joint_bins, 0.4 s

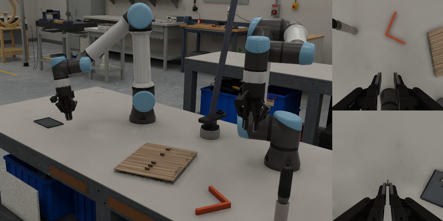R joints -44 3 127 120 81 -60, 451 -564 81, -1 23 -97, 26 -94 -22, 6. L joints -25 -25 120 96 90 -25, 399 432 271, 1 1 -100, 0 -100 -1, 28. Camera 1555 1042 698, -72 -62 -29, -66 75 3

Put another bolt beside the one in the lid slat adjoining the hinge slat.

159 126 124 101 114 164 0 128 128 128 128 128 128 83
